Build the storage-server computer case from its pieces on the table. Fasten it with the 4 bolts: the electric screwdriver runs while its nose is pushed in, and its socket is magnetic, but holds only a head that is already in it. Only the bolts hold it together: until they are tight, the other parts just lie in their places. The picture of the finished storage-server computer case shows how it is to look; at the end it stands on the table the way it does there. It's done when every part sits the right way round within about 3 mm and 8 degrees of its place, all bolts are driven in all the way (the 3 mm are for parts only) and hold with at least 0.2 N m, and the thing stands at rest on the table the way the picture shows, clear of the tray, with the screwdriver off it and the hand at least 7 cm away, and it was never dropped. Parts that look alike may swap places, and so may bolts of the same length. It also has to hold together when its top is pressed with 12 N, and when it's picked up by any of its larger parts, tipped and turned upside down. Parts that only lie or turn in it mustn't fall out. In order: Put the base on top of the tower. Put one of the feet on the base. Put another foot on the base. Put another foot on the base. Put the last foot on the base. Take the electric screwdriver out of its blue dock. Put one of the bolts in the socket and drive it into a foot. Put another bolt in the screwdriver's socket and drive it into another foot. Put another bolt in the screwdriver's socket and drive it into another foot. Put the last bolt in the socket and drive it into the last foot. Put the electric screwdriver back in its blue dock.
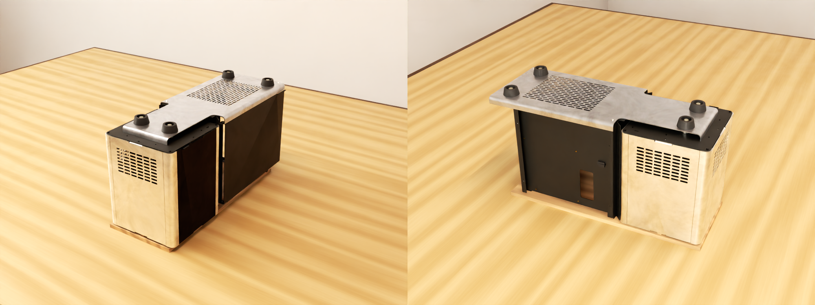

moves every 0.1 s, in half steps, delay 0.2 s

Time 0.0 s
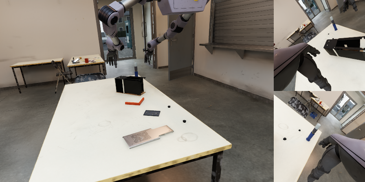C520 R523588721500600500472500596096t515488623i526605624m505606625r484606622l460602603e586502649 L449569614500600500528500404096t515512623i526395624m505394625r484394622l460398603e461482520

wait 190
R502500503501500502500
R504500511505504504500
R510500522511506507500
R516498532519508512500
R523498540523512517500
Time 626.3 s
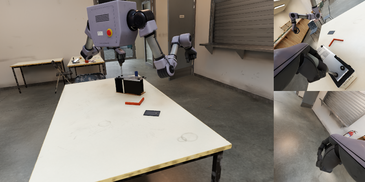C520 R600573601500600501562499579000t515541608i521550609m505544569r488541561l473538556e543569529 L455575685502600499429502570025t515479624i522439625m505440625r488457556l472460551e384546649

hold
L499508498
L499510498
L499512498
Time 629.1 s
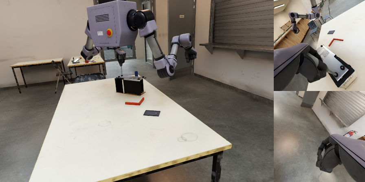C520 R600573601500600501562499579000t515541608i521550609m505544569r488541561l473538556e543569529 L455576685502600499429502570025t516479624i522439625m505441625r488457556l472460551e384546649

Lt502460485i499519492m500518491
L498516497t500480495i499509497m500509496
Lt501500500i500500501m500501500
Lt500501500i500499500m500499500
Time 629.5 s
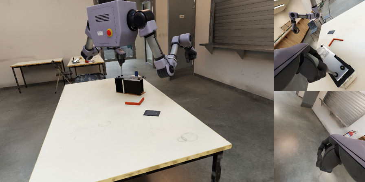C520 R600573601500600501562499579000t515541608i521550609m505544569r488541561l473538556e543569529 L455576685502600499428502570025t515479624i522439625m505441625r488457556l472460550e384546649

hold
L499514498t500499500i500499499m500499500
Lt500500499i500499500m500498500
Lt500503499i501494500m500494500r500500501l500500501
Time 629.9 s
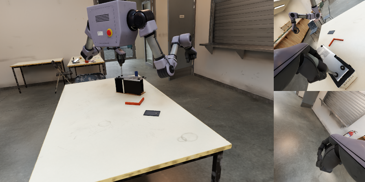C520 R600573601500600501562499579000t515541608i521550609m505544569r488541561l473538556e543569529 L455576685503600499429502570029t516482624i522437625m505439625r488457556l472460551e384546649

Lt499502500i501492500m500490500r500501505l500501504
Lt499499500r500503506
L498512497t499497501r500502507l500501504
L497512495497500499500t499495501i500499501r500501505l500501504
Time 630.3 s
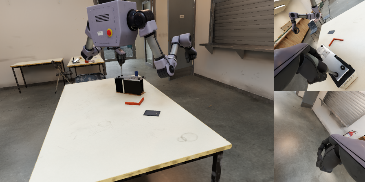C520 R600573601500600501562499579000t515541608i521550609m505544569r488541561l473538556e543569529 L455576685503600499429502570037t516485623i522432625m505433625r488458557l472460552e384546649

L499512494494500501500t500495501r500500504l500501504
L499512494494500501500l500501503
Li500501500l500501502
Lt501497500i500505500m500503501
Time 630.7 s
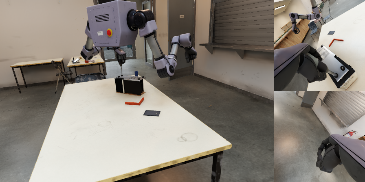C520 R600573601500600501562499579000t515541608i521550609m505544569r488541561l473538556e543569529 L455576685503600498429504570040t514483625i523428626m505428625r489460565l473462557e385546649

Li499506500m500504501
Li499506499m500505500
Li499507500m500506500
Lm500506500
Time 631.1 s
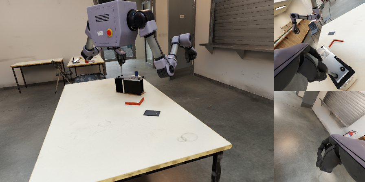C520 R600573601500600501562499579000t515541608i521550609m505544569r488541561l473538556e543569529 L455576685503600497429504570037t514484625i522432626m505431626r489460566l473463559e385547649

Li500505500m500505500
Li499506500m500506500
Li500503500m500506500
Li500501499m500506499
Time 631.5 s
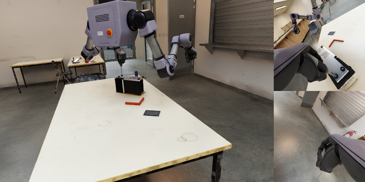C520 R600573601500600501562499579000t515541608i521550609m505544569r488541561l473538556e543569529 L455576685503600497429504570031t515484625i522438626m505437626r489460566l473463559e385547649

Lt501486498i499508498m500504498
Lt503469492i499516494m500511493r500500498l500499498
Lt505455484i498523490m500518489r500500497l500500497
Lt505453482i498524489m500519489
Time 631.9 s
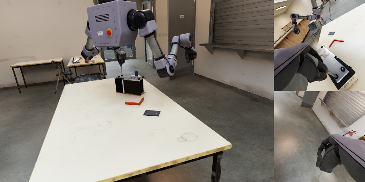C520 R600573601500600501562499579000t515541608i521550609m505544569r488541561l473538556e543569529 L456576684503600497429505570028t515484625i522440626m505441626r489460566l473463559e385547649

Lr500500497l500500498
L498512497r500500497l500500498
Lm500519489l500500498
Lr500500497l500500498
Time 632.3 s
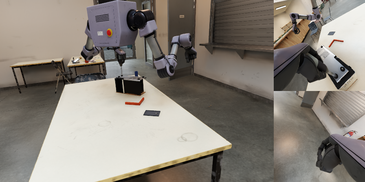C520 R600573601500600501562499579000t515541608i521550609m505544569r488541561l473538556e543569529 L455576685503600497429504570025t514482625i521441626m505442625r489460562l473462556e385547649

Ll500499498
L500512496497500499500t506454481r500499497l500499498
Ll500499498
hold
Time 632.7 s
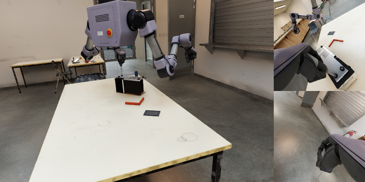C520 R600573601500600501562499579000t515541608i521550609m505544569r488541561l473538556e543569529 L455576685502600497428504570025t514482625i521442626m505442625r489460559l473462554e385547649

Lr500499499l500499499
Lm500518490l500499499
Lr500499499l500499499
Lt507454482r500499499
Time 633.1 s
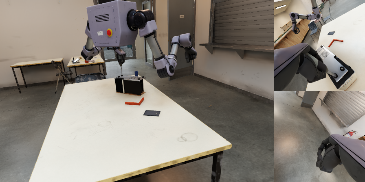C520 R600573601500600501562499579000t515541608i521550609m505544569r488541561l473538556e543569529 L455577685502600497428504570025t514482624i521442626m505442625r488459557l473461552e385547649

L500508496
L500496496
L506486499
L518474511497496499500
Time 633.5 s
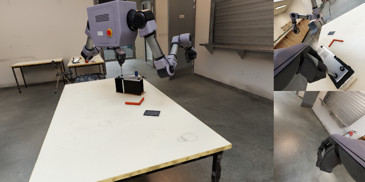C520 R600573601500600501562499579000t515541608i521550609m505544569r488541561l473538556e543569529 L455577685502600497428504570025t514482624i521442626m505442625r488457556l472460551e385547649

L535468524497494499500
L548478535499492498500
L553490541500490500500
L554492543500490500500
